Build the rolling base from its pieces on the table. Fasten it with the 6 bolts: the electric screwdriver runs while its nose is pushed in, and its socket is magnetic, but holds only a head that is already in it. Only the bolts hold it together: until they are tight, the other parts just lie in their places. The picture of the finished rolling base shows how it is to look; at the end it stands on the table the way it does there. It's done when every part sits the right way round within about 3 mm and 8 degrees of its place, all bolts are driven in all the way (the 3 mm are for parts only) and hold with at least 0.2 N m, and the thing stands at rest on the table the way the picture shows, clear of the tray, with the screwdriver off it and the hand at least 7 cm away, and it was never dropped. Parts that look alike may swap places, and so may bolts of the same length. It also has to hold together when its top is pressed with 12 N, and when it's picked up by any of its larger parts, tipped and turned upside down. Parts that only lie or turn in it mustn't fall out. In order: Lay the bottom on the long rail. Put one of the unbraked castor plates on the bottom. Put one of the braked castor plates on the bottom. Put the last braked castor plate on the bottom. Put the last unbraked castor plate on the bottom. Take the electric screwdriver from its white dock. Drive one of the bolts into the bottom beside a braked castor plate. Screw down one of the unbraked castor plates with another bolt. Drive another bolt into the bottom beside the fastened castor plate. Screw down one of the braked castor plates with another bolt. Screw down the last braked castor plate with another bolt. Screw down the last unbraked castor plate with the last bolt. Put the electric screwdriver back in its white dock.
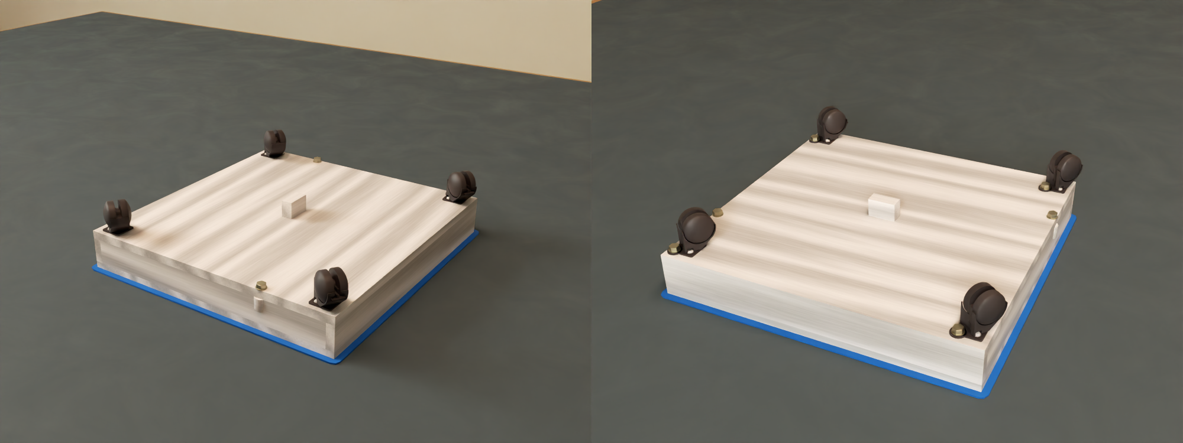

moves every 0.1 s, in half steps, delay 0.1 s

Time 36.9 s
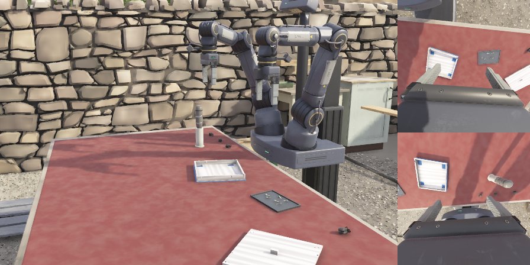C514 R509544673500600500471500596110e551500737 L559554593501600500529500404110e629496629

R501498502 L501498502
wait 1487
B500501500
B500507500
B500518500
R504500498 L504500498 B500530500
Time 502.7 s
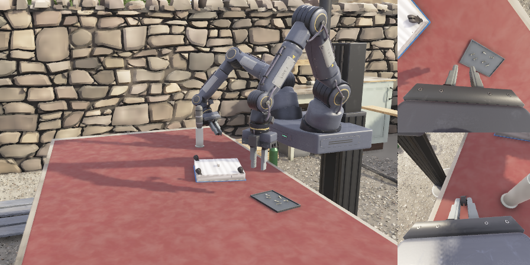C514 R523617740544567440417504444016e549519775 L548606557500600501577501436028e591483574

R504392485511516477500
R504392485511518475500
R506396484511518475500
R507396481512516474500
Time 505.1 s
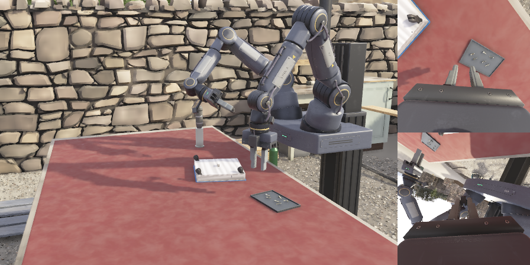C514 R534573650577536447537544582016e530497720 L548606557500600501577501436028e591483574

R502600481528512474500
R504602485527510477500
R505600487525508477500
R503594488524506480500
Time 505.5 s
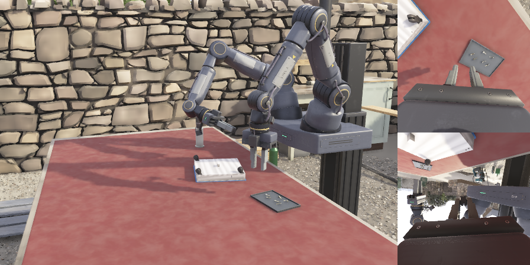C514 R535595645579532447550516585016e520514710 L548606557500600501577501436028e591483574

R502582490517506485500
R502568495511504490500
R502552499
R500544500
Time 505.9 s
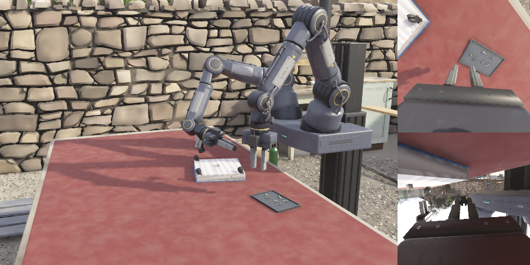C514 R535613642581529449554499584016e516530704 L548606557500600501577501436028e591483574

R500524500
hold
hold
R503498501
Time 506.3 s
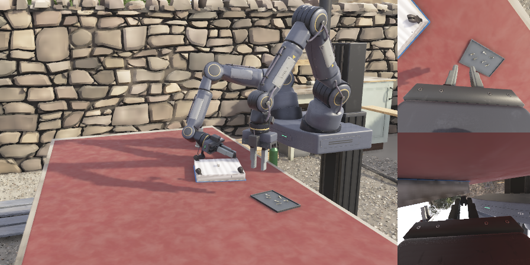C514 R535619642581529448554498584016e515535703 L548606557500600501577501436028e591483574

hold
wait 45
R501500502
R502504504
R503506505
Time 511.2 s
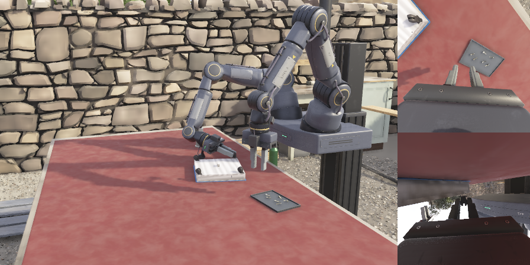C514 R535619642581529449554498584016e515535703 L548606557500600501577501436028e591483574

R502506504
R501504502
R501504502
R501504502
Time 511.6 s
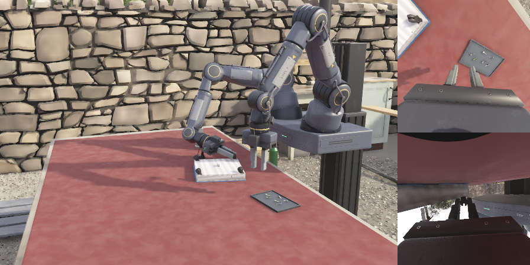C514 R535620643581529449554498584016e515536703 L548606557500600501577501436028e591483574

hold
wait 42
R503502501501500502515
R503502501501500502510
hold
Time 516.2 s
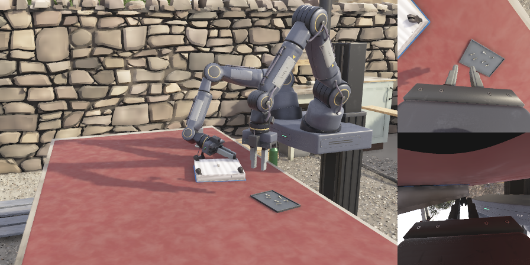C514 R535621643581529448554498584016e515537703 L548606557500600501577501436028e591483574

hold
hold
R503498501
R499496503
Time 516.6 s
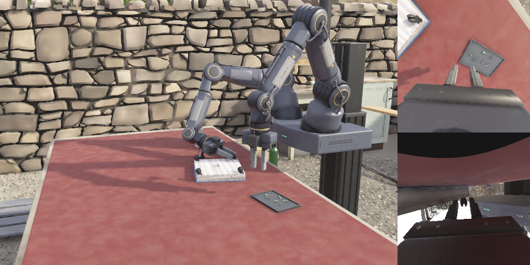C514 R535621643581529449554498584026e515537703 L548606557500600501577501436028e591483574

R489494510
R481492516
R479490516500500500505
R482492513
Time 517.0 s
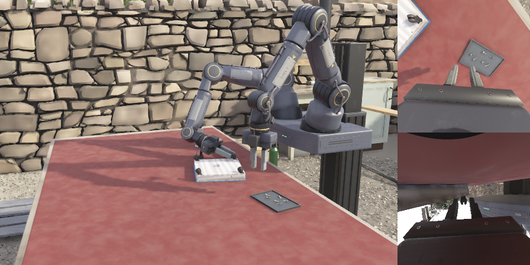C514 R533620644581529449554498584026e515536703 L548606557500600501577501436028e591483574

hold
hold
R501498502498500501497
hold
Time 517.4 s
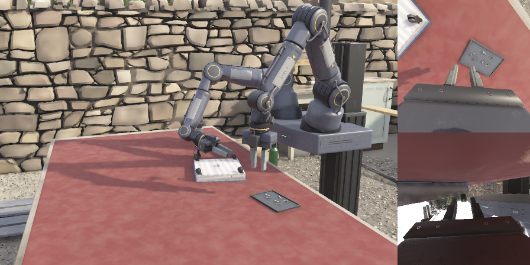C514 R530619646581529449554498584031e514536704 L548606557500600501577501436028e591483574

hold
hold
hold
hold
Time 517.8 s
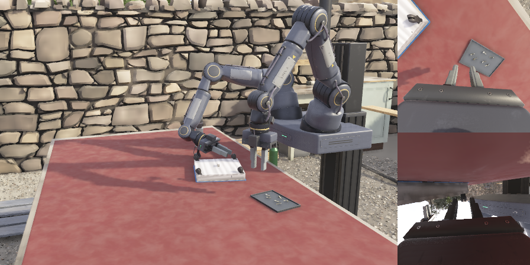C514 R530619646581529448554499584028e514536705 L548606557500600501577501436028e591483574

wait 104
L503498501500500500497
R503482501 L507504490500512500507
R502460504501500502506 L514512478500526500504
R494444520502498510500 L518518472500534500500
R484438541505496520513 L521520468498536501490
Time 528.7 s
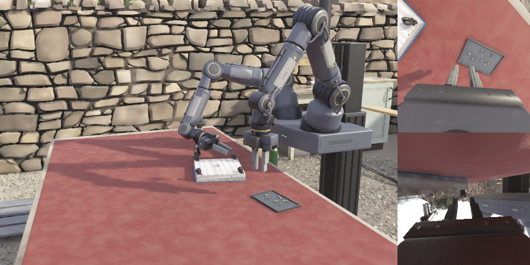C514 R530615646580530449554499584028e515532705 L549607555500600501571501429025e592484572

R479432558509496529500 L520520467498538501493
R478430566511496533507 L521520468501538502491
R477428568509494533500 L521522468501540502500
R475428569509492533507 L522522466498540501497
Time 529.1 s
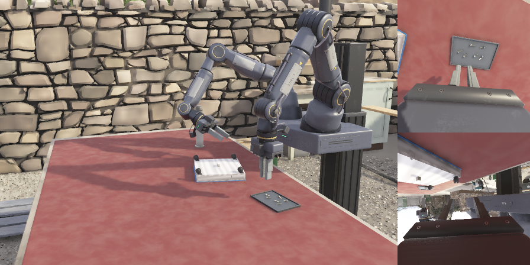C514 R526601657574548452552504585048e521511711 L553612548500600501549501413015e594488565

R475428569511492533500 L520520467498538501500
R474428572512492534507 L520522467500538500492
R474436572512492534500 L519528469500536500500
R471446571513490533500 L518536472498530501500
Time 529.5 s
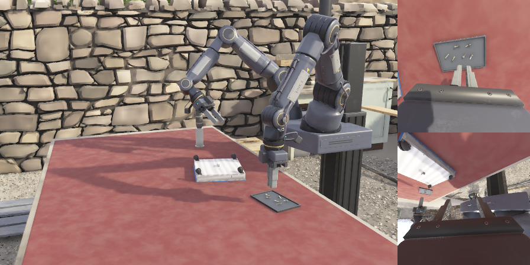C514 R520586672561568460546511588062e535491718 L557617541500600501521501402010e597492559

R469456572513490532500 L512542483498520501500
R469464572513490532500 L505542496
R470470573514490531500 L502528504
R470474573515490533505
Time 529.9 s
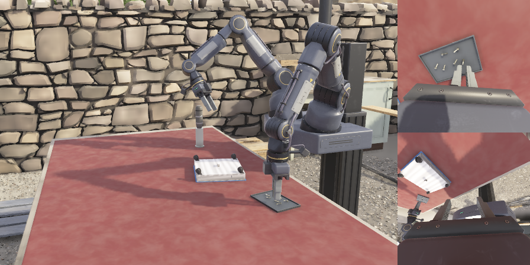C514 R513576687545584471536513592062e547481724 L560626537500600501506501400010e596499554

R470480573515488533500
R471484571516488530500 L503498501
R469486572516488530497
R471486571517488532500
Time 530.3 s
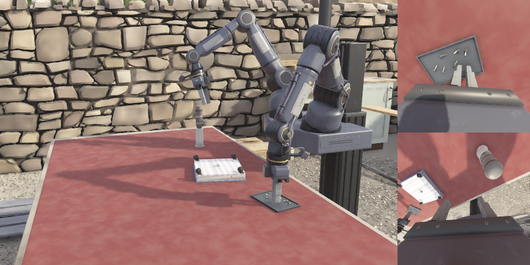C514 R506572702525595484526510596067e556475728 L560627537499600501506501400010e595500553

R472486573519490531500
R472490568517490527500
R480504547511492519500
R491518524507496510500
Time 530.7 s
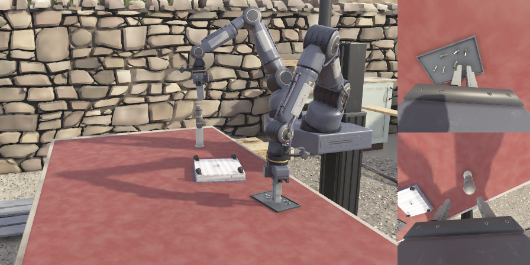C514 R499569717504600497516502599064e564472731 L560627537499600501506501400010e595500553

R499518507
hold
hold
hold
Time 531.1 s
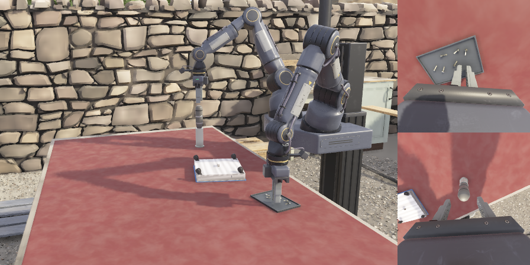C514 R498572720500600500515500599064e564472731 L560627537499600501506501400010e595500553

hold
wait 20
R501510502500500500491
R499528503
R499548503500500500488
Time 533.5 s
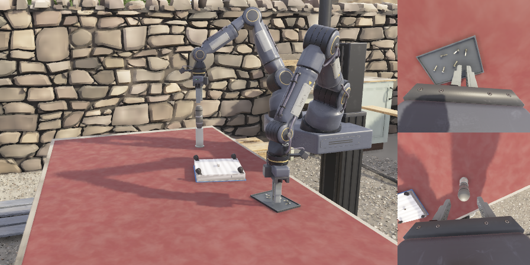C514 R498573720500600500515500599064e563472731 L560627537499600501506501400010e595500553

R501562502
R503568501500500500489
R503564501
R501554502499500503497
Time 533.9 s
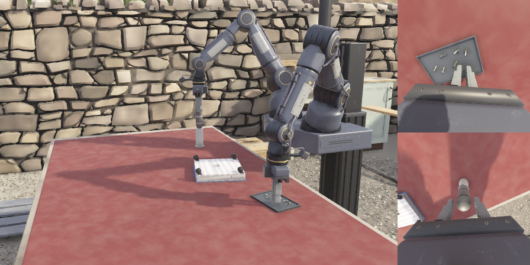C514 R498586720500600500515500599049e556476729 L560627537499600501506501400010e595500553

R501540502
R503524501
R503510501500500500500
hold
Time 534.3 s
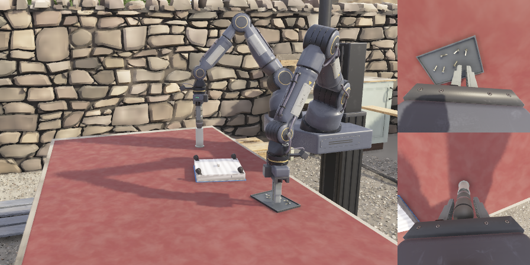C514 R498595720500600500515500599046e551479728 L560627537499600501506501400010e595500553

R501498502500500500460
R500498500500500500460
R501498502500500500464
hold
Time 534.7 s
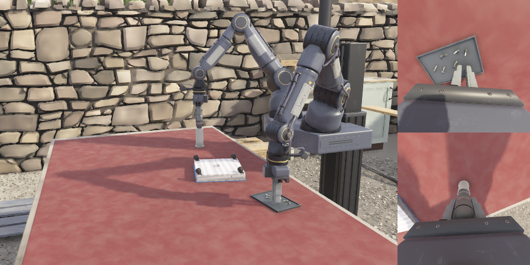C514 R498595720500600500515500599036e550479728 L560627537499600501506501400010e595500553

hold
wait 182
L503490501500504500500
L504474503500508500500
L510458507500524500500
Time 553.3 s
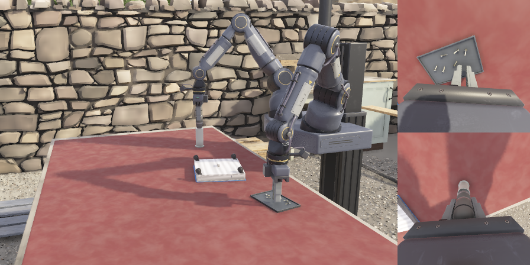C514 R498595720500600500515500599036e550479728 L560626537500600501504501400010e595499553

L518450514500546500500
L525456519498564501500
L527476525498572501500
L526504523500568500500
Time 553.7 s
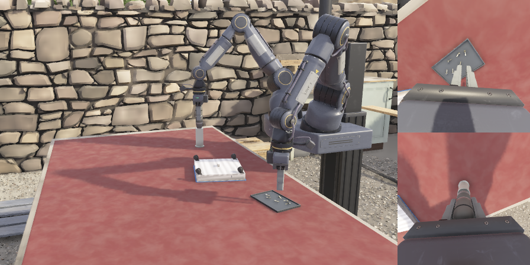C514 R498595720500600499515501599036e550479728 L564617540499600500468500405010e603492556

L525530519500556500500
L518546514500540500500
L508548507500518500500
L502536504
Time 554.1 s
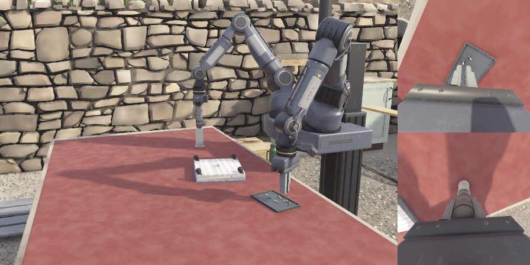C514 R498595720500600499515501599036e550479728 L568624544500600500436500423010e604495553

hold
hold
L503498501
hold
hold
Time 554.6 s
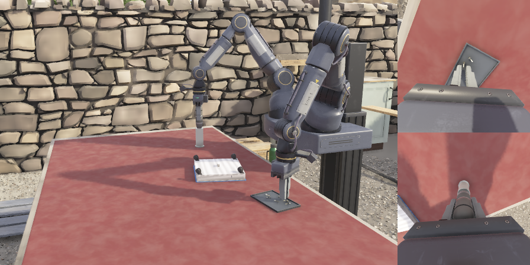C514 R498595720500600499515501599036e550479728 L568627544500600500436500423010e602498552

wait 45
L500502500500502500503
L501508502
L501514502500502500500
L501514502
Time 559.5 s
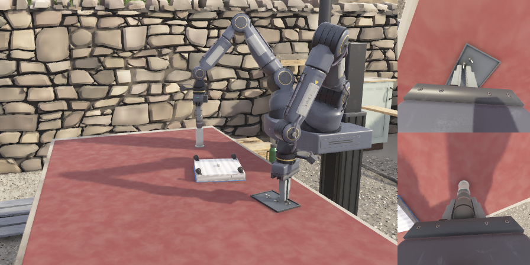C514 R498595720500600499515501599036e550479728 L568629544500600501435500424010e601499551

L502510499498500501503
L502504499498500501496
hold
hold
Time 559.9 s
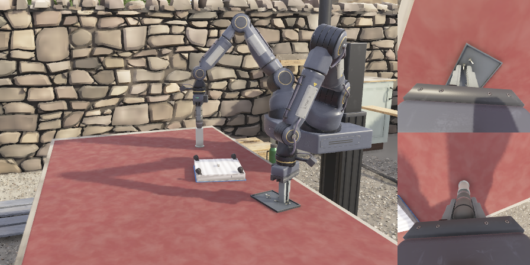C514 R498595720500600499515501599036e550479728 L568630544500600500435500424013e600500551

L500502500500500500490
hold
hold
hold
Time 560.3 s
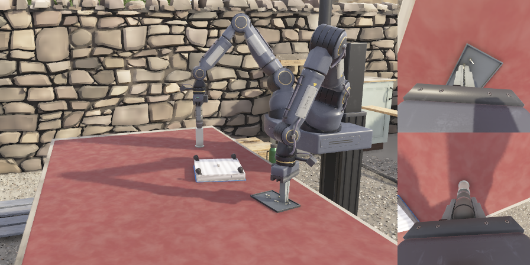C514 R498595720500600499515501599036e550479728 L568630544500600500435500424002e600500551

hold
hold
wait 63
R501494502 L500496500
R501478502 L499478503
